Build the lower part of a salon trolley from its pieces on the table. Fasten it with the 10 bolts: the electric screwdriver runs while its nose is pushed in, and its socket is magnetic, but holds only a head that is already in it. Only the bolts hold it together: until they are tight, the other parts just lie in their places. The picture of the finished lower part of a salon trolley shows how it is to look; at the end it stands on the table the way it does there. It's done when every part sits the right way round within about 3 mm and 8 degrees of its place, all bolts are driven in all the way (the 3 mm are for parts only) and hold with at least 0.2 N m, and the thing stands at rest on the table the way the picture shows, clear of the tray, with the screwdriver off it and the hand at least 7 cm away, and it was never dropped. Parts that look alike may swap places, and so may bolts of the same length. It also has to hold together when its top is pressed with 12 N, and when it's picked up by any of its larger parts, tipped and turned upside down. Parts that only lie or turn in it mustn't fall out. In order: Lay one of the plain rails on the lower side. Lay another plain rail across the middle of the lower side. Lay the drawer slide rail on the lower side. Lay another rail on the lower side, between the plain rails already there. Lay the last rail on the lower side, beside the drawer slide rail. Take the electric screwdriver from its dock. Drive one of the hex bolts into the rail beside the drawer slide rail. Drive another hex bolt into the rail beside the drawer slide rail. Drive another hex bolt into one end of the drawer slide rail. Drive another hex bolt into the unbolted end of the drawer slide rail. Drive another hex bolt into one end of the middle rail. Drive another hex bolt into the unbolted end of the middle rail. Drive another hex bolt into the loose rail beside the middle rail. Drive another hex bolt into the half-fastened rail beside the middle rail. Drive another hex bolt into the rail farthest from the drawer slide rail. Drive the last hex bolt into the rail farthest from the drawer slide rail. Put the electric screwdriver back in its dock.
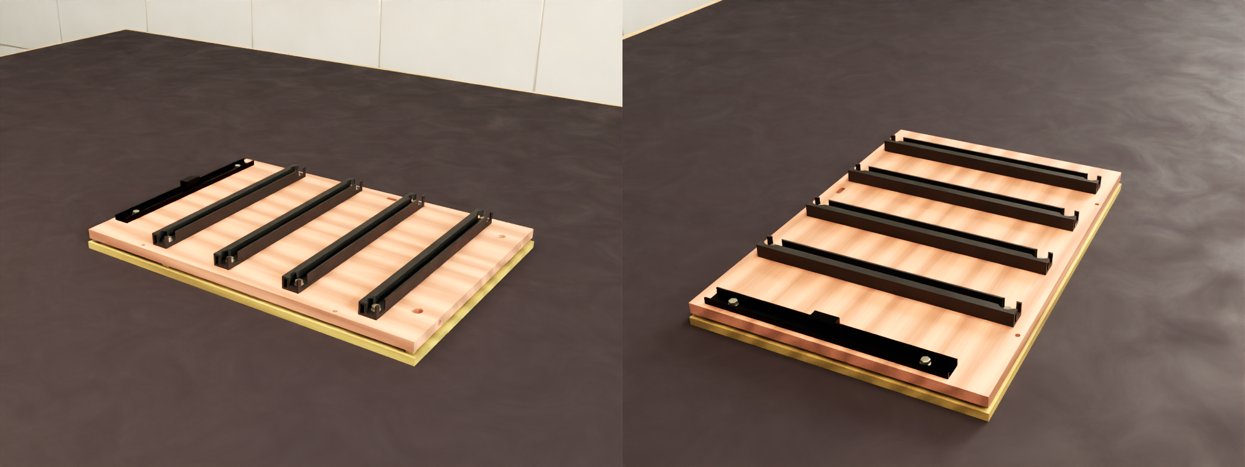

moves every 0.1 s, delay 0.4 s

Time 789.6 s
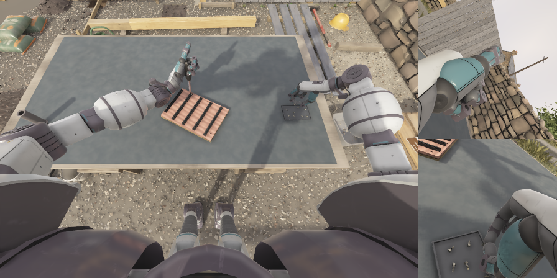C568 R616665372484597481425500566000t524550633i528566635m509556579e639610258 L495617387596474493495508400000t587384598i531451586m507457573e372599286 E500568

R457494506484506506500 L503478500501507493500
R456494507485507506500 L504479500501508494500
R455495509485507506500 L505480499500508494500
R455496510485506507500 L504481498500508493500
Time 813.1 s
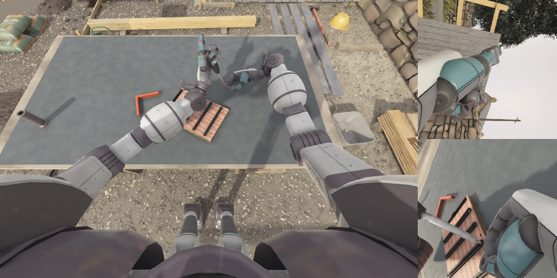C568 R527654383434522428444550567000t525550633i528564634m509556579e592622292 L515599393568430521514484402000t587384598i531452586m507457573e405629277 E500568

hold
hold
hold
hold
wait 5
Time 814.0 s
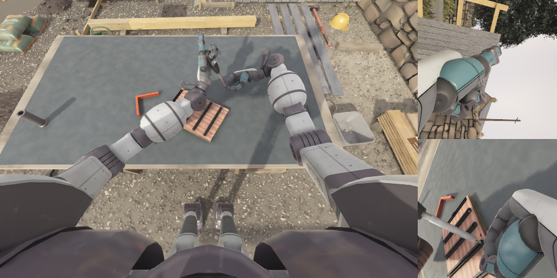C568 R527654383434522428444550567000t525550633i528564634m509556579e592622292 L515599393568430521514484402000t587384598i531452586m507457573e405629277 E500568

hold
hold
hold
hold
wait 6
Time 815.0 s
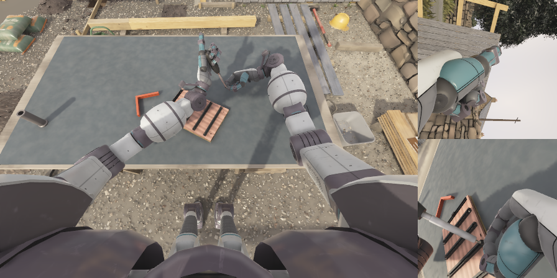C568 R527654383434522428444550567000t525550633i528564634m509556579e592622292 L515599393568430521514484402000t587384598i531452585m507457573e405629277 E500568

hold
hold
hold
hold
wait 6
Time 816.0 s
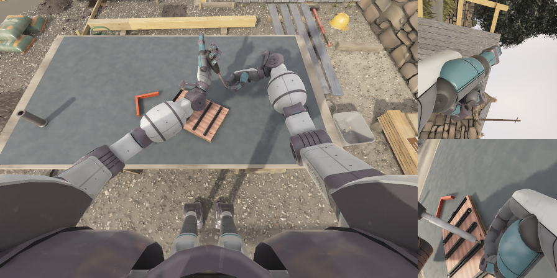C568 R527654383434522428444550567000t525550633i528564634m509556579e592622292 L515599393568430521514484402000t587384598i531452585m507457573e405629277 E500568

hold
hold
hold
hold
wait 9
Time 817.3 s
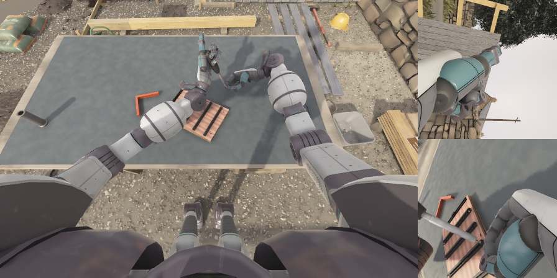C568 R527654383434522428444550567000t525550633i528564634m509556579e592622292 L515599393568430521514484402000t587384598i531452585m507457573e405629277 E500568

hold
hold
hold
hold
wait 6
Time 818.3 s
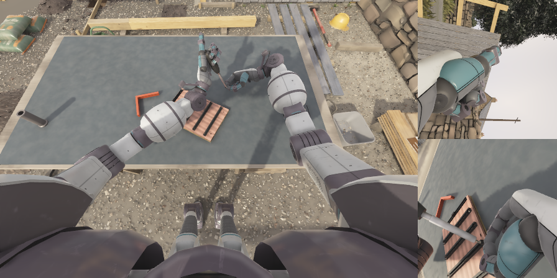C568 R527654383434522428444550567000t525550633i528564634m509556579e592622292 L515599393568430521514484402000t587384598i531452585m507457573e405629277 E500568

hold
hold
hold
hold
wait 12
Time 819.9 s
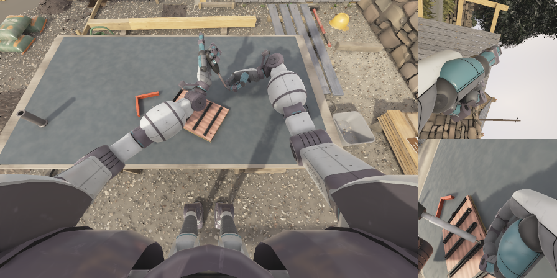C568 R527654383434522428444550567000t525550633i528564634m509556579e592622292 L515599393568430521514484402000t587384598i531452585m507457573e405629277 E500568

hold
hold
hold
hold
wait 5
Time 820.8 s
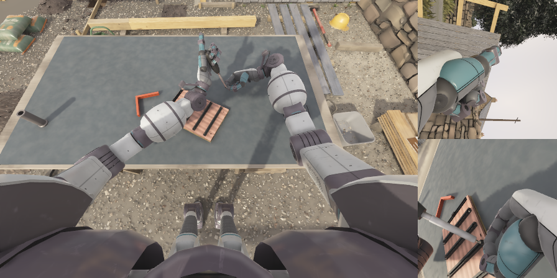C568 R527654383434522428444550567000t525550633i528564634m509556579e592622292 L515599393568430521514484402000t587384598i531452585m507457573e405629277 E500568

hold
hold
hold
hold
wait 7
